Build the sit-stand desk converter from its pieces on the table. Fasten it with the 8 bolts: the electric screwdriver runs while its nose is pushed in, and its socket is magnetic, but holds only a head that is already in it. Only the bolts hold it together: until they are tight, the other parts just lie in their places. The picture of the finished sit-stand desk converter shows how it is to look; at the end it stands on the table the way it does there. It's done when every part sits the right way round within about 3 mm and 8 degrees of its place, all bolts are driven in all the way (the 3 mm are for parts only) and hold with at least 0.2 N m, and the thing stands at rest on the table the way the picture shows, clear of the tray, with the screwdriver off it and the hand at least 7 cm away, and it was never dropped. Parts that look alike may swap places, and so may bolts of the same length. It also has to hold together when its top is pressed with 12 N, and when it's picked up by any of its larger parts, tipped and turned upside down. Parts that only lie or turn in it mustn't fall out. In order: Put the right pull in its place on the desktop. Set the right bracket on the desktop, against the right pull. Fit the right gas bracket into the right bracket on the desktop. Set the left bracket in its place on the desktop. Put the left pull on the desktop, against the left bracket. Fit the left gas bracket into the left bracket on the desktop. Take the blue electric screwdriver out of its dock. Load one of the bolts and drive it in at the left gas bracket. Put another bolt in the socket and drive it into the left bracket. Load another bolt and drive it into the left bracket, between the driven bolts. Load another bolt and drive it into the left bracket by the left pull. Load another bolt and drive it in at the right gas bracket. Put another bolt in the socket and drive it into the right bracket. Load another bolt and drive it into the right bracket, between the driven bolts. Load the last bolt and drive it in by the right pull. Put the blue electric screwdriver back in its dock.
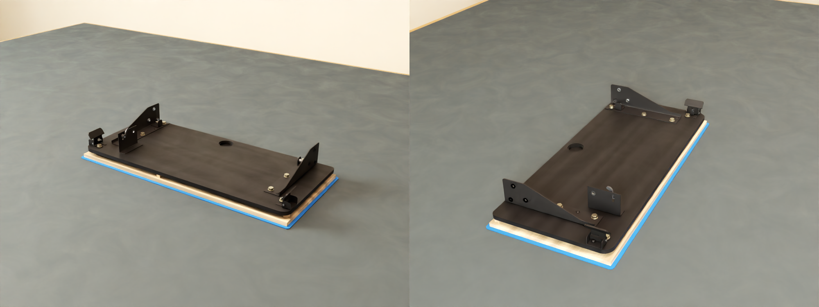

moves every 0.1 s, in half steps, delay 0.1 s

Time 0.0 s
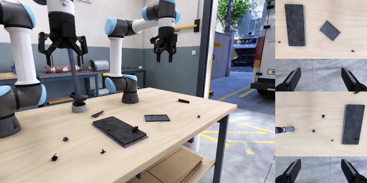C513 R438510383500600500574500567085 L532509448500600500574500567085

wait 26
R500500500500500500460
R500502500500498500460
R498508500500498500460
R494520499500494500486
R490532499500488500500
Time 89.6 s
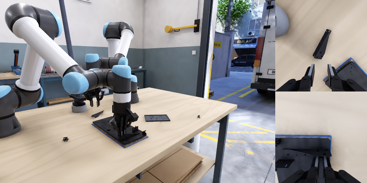C513 R480588412498600501425499434008 L431575485500600500600500495030

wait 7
R500502500500500500515
R500502500500500500509
hold
hold
R500498500
hold
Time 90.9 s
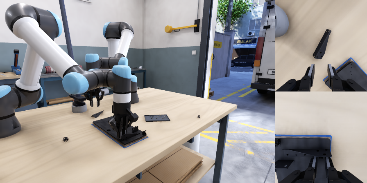C513 R480588412498600501425499434017 L431575485500600500600500495030

hold
R502498500
R502492498
R500484498
R498476500
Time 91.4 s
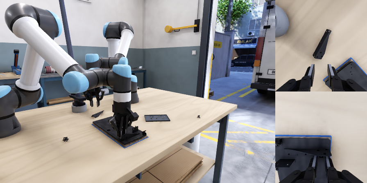C513 R480587412498600501425499434017 L431575485500600500600500495030

R498470500
R500470500
R500478500
R500486500
hold
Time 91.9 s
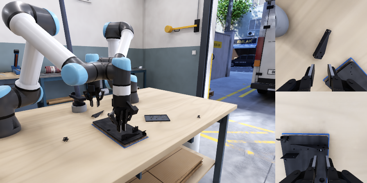C513 R480580412498600501425499434017 L431575485500600500600500495030

hold
R500500500
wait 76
R500500500500500500510
R500500502500502500500 L504498502
R497498506 L508496503
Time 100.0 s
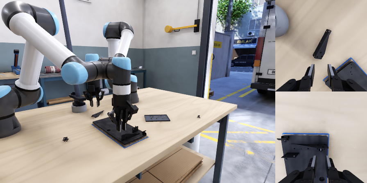C513 R480579412498600501425499434028 L431575485500600500600500495030

R492498515500506500500 L517490506
R487498527500510500500 L529482509
R480498546500516500500 L547470514
R474496565500524500500 L562458517
R468496581498530500500 L572448521
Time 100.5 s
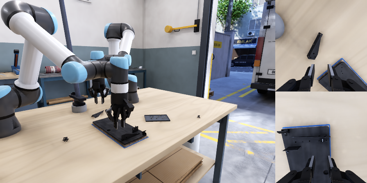C513 R476579420498600501419499442027 L440570488500600499600500495030

R461498590500534500500 L576442521
R457498592500536500500 L580442524
R458500586500536500500 L583442528
R458502586500536500500 L581442530
R459498592500536500500 L579442528
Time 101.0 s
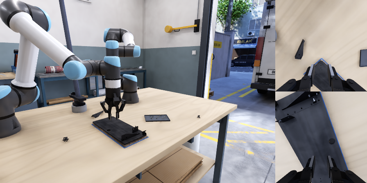C513 R466579444499600501404499471027 L461554494499600499600501495030

R456496598500536500500 L580444526
R456494598502536502500 L574452523
R456496598502536502500 L560460519
R456500600500536500500 L547468514
R456502598500536500500 L529478509
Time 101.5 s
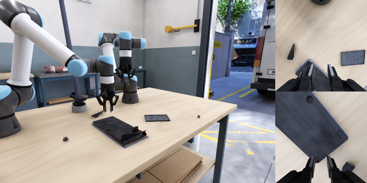C513 R454578471499600500400499506027 L480541501500600499600500495030

R458502596500538500500 L517488506
R461500594502536500500 L508494503
R465500593502534500500
R468502583502532500500
R470508567500528500500
